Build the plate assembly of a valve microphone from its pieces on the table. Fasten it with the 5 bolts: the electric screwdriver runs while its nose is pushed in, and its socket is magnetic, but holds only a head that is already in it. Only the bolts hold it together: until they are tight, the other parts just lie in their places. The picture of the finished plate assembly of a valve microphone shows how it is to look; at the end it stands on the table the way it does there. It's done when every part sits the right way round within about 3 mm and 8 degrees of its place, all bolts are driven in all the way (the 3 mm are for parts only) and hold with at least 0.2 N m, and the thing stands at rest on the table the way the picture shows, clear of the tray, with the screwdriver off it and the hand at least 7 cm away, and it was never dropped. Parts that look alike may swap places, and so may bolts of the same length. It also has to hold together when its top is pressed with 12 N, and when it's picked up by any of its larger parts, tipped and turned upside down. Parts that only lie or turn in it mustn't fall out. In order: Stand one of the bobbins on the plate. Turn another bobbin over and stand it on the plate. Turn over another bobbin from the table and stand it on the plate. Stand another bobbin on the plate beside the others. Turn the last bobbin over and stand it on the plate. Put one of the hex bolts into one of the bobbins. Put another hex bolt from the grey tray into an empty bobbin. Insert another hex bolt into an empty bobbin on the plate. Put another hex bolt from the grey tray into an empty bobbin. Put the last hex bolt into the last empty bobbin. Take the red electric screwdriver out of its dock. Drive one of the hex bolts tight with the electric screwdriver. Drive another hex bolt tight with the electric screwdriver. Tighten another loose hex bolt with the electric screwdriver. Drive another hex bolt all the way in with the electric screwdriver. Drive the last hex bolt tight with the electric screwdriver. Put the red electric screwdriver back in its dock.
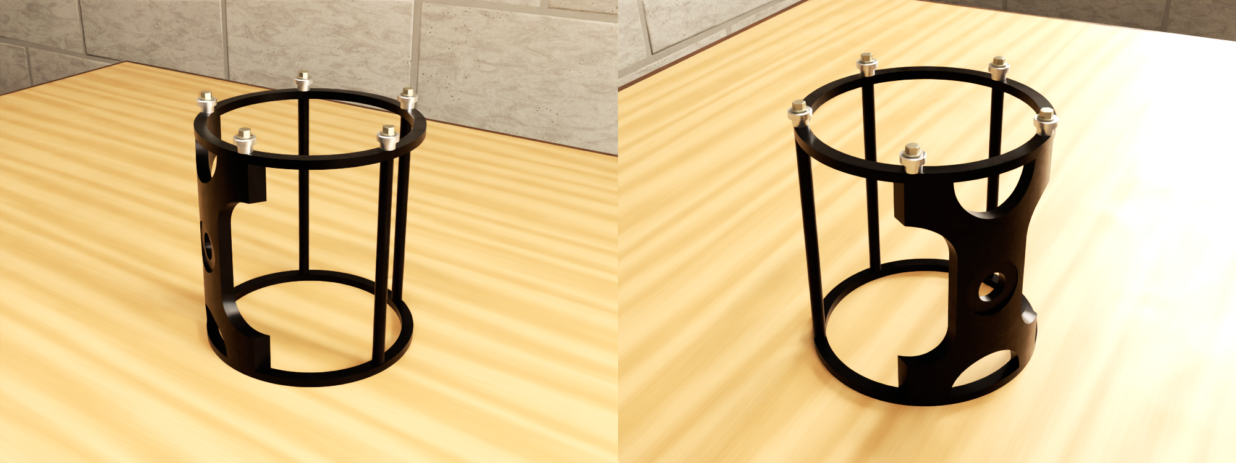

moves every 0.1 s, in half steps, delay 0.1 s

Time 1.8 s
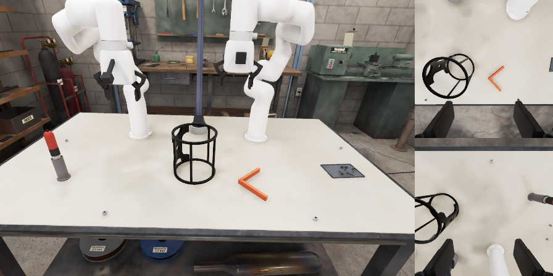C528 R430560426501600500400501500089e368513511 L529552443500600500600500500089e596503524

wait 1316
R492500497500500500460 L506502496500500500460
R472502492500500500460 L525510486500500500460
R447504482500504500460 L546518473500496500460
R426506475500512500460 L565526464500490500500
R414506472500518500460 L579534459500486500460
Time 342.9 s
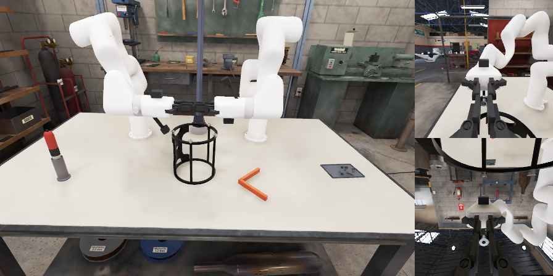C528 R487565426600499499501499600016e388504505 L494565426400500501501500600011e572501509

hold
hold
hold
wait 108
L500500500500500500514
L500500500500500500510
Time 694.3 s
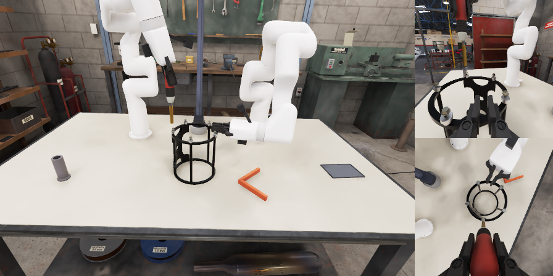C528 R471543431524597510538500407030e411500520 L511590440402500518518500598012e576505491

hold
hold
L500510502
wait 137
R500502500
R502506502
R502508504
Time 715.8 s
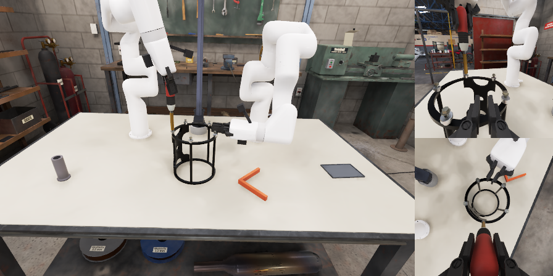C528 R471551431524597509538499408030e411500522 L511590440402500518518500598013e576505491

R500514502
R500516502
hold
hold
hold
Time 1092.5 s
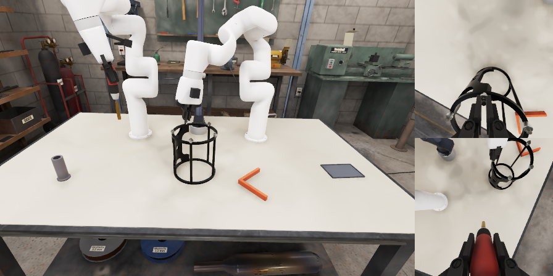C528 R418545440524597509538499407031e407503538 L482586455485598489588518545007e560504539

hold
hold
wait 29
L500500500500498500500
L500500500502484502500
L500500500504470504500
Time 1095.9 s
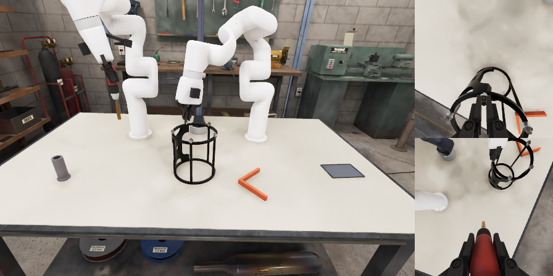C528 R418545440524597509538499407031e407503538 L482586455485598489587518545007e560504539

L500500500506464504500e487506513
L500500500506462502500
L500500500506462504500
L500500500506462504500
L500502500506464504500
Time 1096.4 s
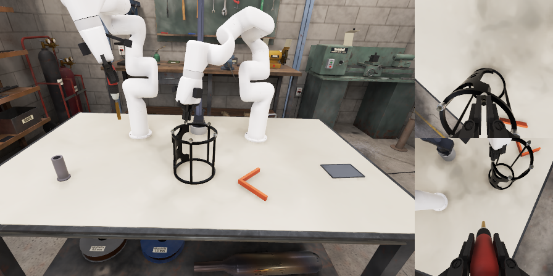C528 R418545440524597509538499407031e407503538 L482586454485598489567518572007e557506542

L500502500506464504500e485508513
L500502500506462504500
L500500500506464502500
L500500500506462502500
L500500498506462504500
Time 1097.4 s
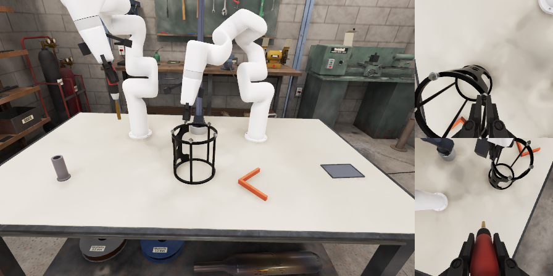C528 R418545440524597509538499407031e407503538 L482586455485598490502511599007e550510548

L500500498506462502500
L500500498506462502500e481514511
L502500500506462504500
L500502500504462504500
L500502500506464502500
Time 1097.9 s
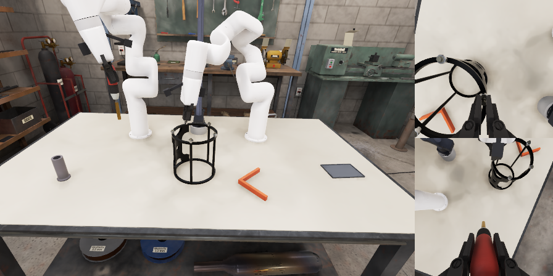C528 R418545440524597509538499407031e407503538 L482586455485598490465504594007e547513551

L500502500506464502500
L500500500506464504500
L500500500504462504500e483516513
L500500500504462504500
L500500500506462502500
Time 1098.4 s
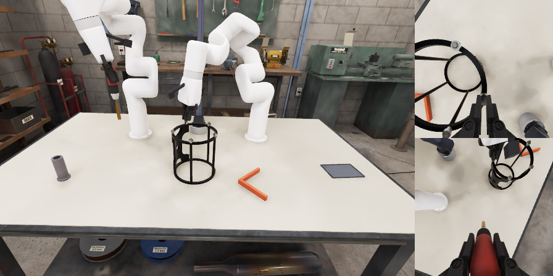C528 R418545440524597509538499407031e407503538 L482586455485598490435498576007e543516553

L500500498506464502500
L500500500506464504500
L502500500506462504500e485518513
L502500500506462504500
L500500500506464502500
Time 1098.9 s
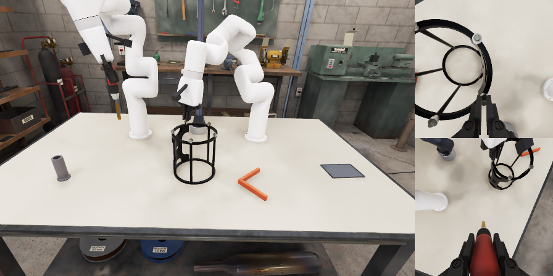C528 R418545440524597509538499407031e407503538 L482586455485598490413491548007e540520555

L500500498506462502500
L500500500506462502500
L500500500504464504500
L500502500504464504500
L500500500506462502500e485518507
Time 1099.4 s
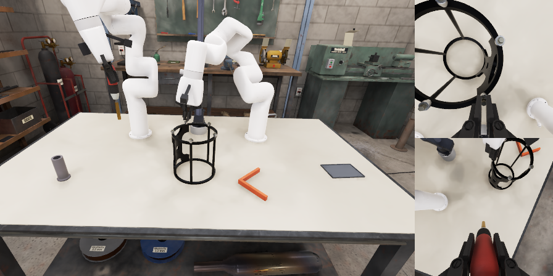C528 R418545440524597509538499407031e407503538 L482586455485598490402486514007e537523557

L500500500506462502500
L500500500506462504500
L500500500506466504500
L500500500504480502500
hold
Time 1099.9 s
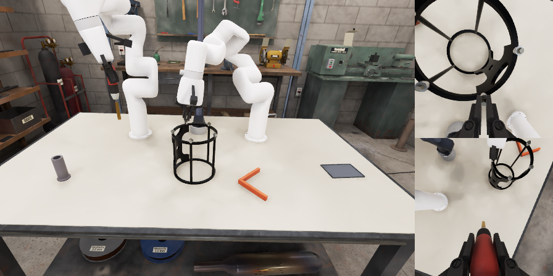C528 R418545440524597509538499407031e407503538 L482586455485598490404483478007e534526559

hold
hold
hold
hold
hold
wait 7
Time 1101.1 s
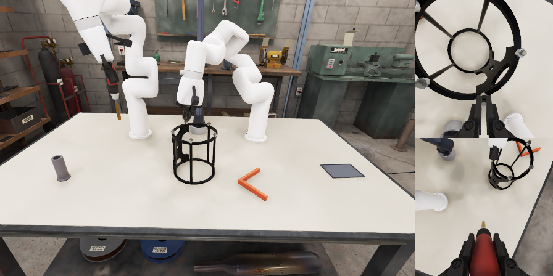C528 R418545440524597509538499407031e407503538 L482586455485598490405483475007e534527559

hold
hold
hold
hold
hold
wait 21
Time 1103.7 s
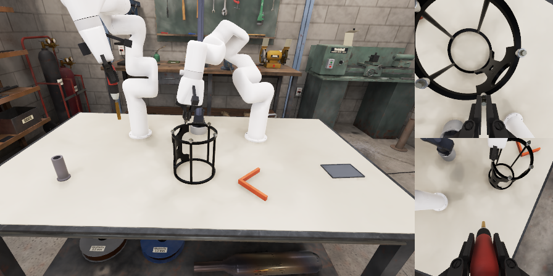C528 R418545440524597509538499407031e407503538 L482586455485598490405483475007e534527559

hold
hold
hold
hold
hold
hold
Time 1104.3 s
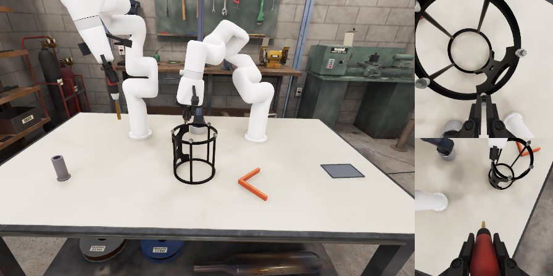C528 R418545440524597509538499407031e407503538 L482586455485598490405483475007e534527559

hold
hold
hold
hold
hold
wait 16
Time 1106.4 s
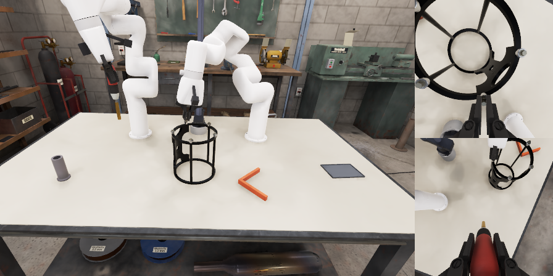C528 R418545440524597509538499407031e407503538 L482586455485598490405483475007e534527559

hold
hold
hold
hold
hold
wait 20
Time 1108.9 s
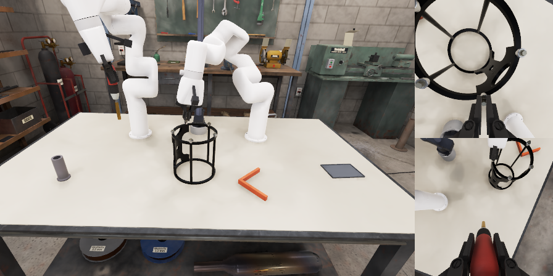C528 R418545440524597509538499407031e407503538 L482586455485598490405483475007e534527559

hold
hold
hold
hold
hold
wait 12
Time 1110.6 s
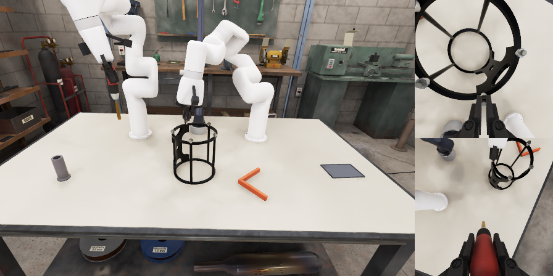C528 R418545440524597509538499407031e407503538 L482586455485598490405483475007e534527559

hold
hold
hold
hold
hold
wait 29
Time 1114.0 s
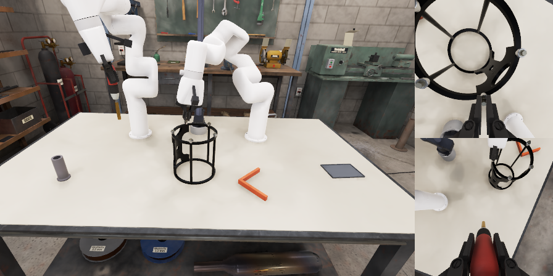C528 R418545440524597509538499407031e407503538 L482586455485598490405483475007e534527559

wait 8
L500498500
hold
L500496500
L500496500500500498500
L498498498502500494500
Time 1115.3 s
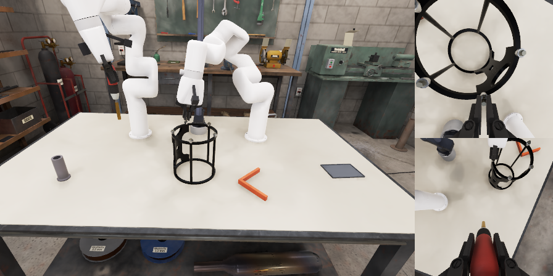C528 R418545440524597509538499407031e407503538 L482586455485598490405483475007e534527559

L496500498507500488500
L496500498509500487500
L494498498509500487500
L494500498509500487500
L496500496509500487500
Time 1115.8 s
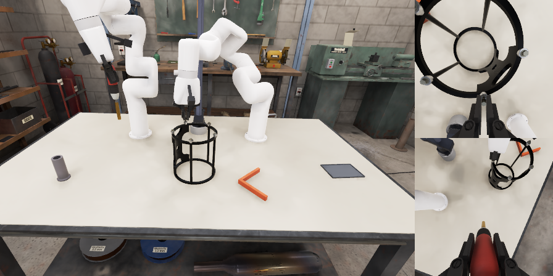C528 R418545440524597509538499407031e407503538 L480586454496600497403495474007e530525553

L498500498
hold
L498500500500500500500
L500500500
hold
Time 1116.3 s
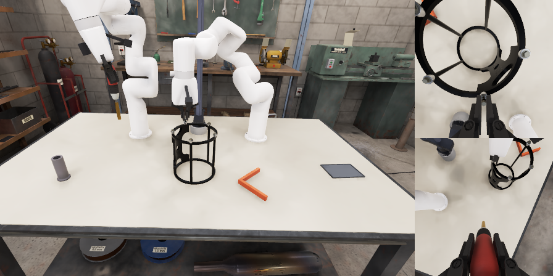C528 R418545440524597509538499407031e407503538 L480586454501600500403501474007e528524549

hold
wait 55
L500502500
L500506500
L500508500
L500500500
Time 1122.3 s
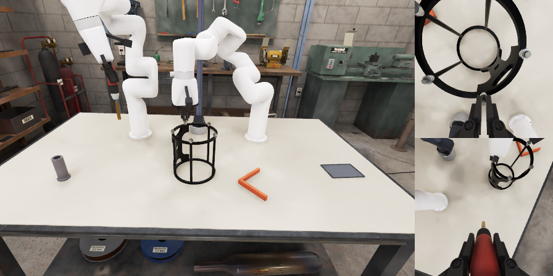C528 R418545440524597509538499407031e407503538 L480586454500600500403500474007e528524549

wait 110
L500498500
L500496500
hold
L500498502
L500502502
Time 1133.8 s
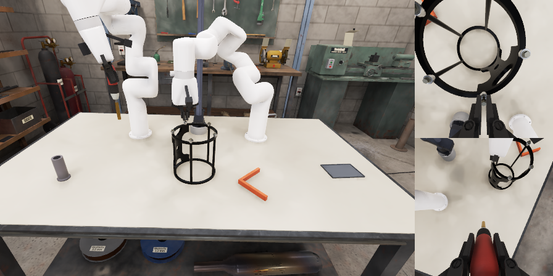C528 R418545440524597509538499407031e407503538 L480586454501600500403500474007e528524549

L502504502
L502506500
L500506500
L500508500
L500500500
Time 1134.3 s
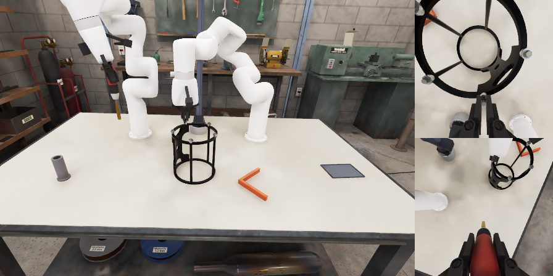C528 R418545440524597509538499407031e407503538 L480586454501600500403500474007e528524549

hold
hold
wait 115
L500500500500510500500
L500500500500526500500
L500502500500536500500
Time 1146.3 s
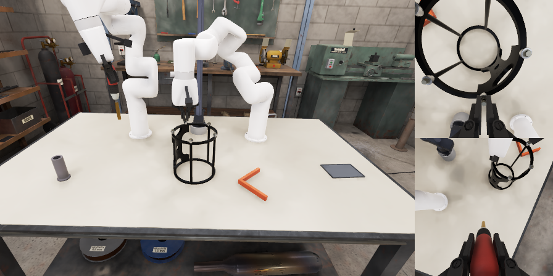C528 R418545440524597509538499407031e407503538 L480586454501600500403500477007e529524549

L500502500500538500500
L500502500500538500500
L500502500500538500500
L500502500500538500500
L500502500500538500500
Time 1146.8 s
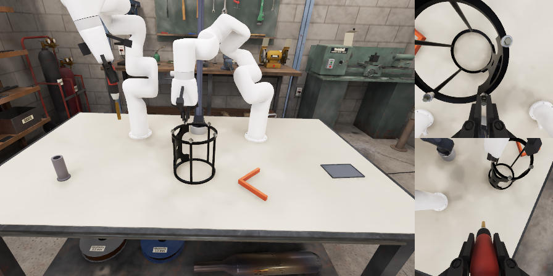C528 R418545440524597509538499407031e407503538 L480586454501600499401501513007e532520547

L500502500500538500500
L500502500500538500500
L500502500500536500500
L500502500500536500500
L500502500500538500500
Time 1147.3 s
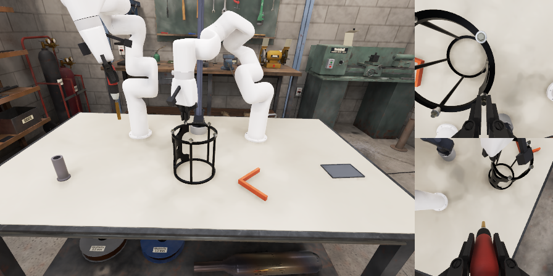C528 R418545440524597509538499407031e407503538 L480586454501600499412501547007e536516544

L500500500502538502500
L500500500502538500500
L498500500500538500500
L498502500500538500500
L500502500500538502500
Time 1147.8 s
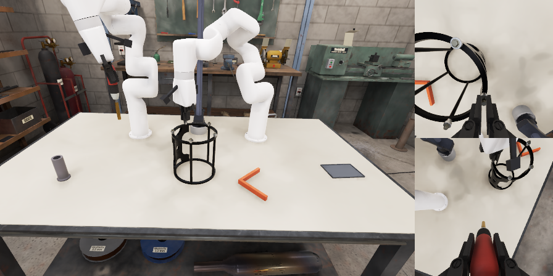C528 R418545440524597509538499407031e407503538 L480586454501600499435501576007e541512541

L500500500500538502500
L500500500500538500500
L498500500500538500500
L498500500500536500500
L498502500500538500500
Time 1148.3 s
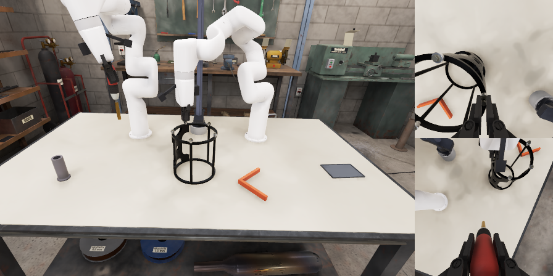C528 R418545440524597509538499407031e407503538 L480586454500600499466501594007e546508537

L500500500500538500500
L500500500500538500500
L500500500500538500500
L500502500500538502500
L500502500500536500500
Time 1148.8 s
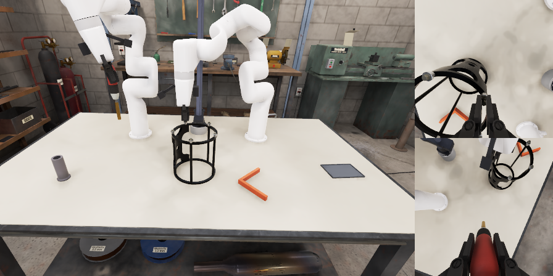C528 R418545440524597509538499407031e407503538 L480586454500600499503501600007e551505532

L500502500502538500500
L498502500500538500500
L500502502500538500500
L500502502500538500500
L500502500502536500500
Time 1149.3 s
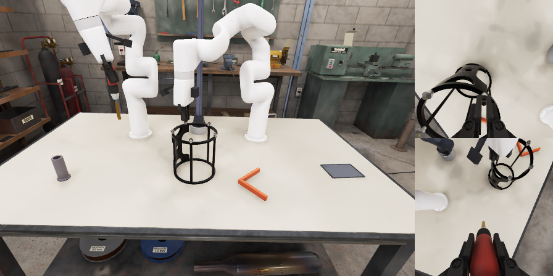C528 R418545440524597509538499407031e407503538 L480586454500600499538501592007e555503527

L500502500502538500500
L500500500500538502500
L500500502500538500500
L500502502500538500500
L500502500500538500500
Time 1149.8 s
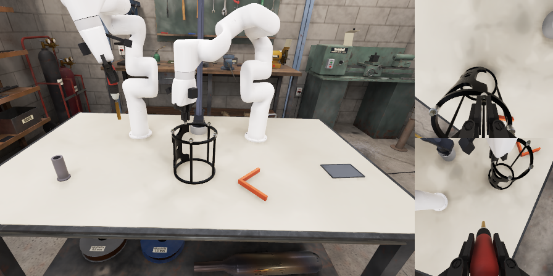C528 R418545440524597509538499407031e407503538 L480586454500600499568501573007e558502523

L500502500500538500500
L500502500502538500500
L500502500502538500500
L500500502500538500500
L500500502500538500500
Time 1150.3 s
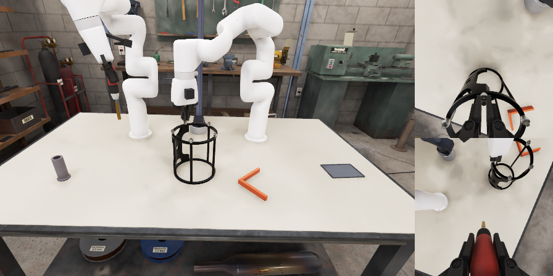C528 R418545440524597509538499407031e407503538 L480586454500600500590500543007e561501520

L500502500500538500500
L500502500502536500500
L500502500502536500500
L500502502500538500500
L500502502500540500500
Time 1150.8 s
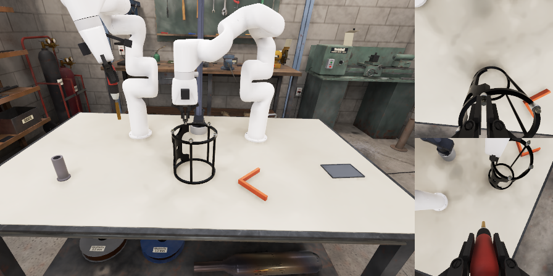C528 R418545440524597509538499407031e407503538 L480586454500600500600500509007e562501519

L500502502500538500500
L500502500502536500500
L500502500500528500500
L502502500500512500500
hold
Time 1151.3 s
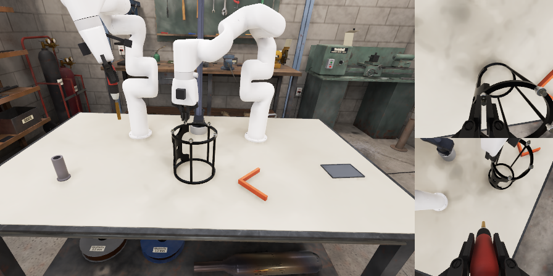C528 R418545440524597509538499407031e407503538 L480586454500600500597500475007e562501518

hold
hold
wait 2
Le516498475
hold
hold
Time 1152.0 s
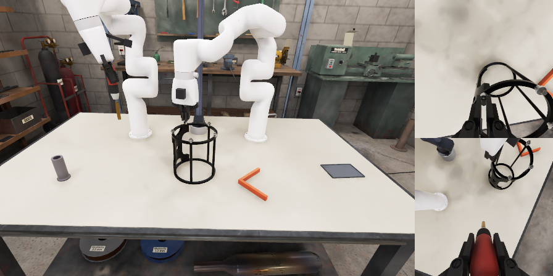C528 R418545440524597509538499407031e407503538 L480586454499600500597501474007e564501517

hold
hold
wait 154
L500502500500500500515
L500502500500500500507
hold
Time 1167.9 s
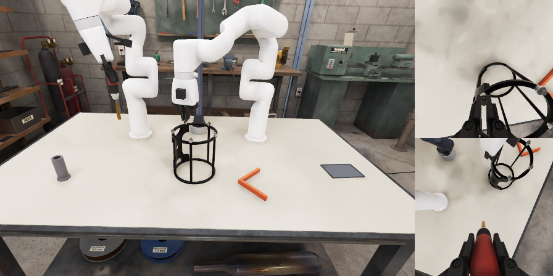C528 R418545440524597509538499407031e407503538 L480586454500600500597500474009e564501515

hold
R502490500 L500490498500500502490
R508472501 L500468498500498504500
R526458506 L504454494501490508500
R557464514 L517458491507476520500
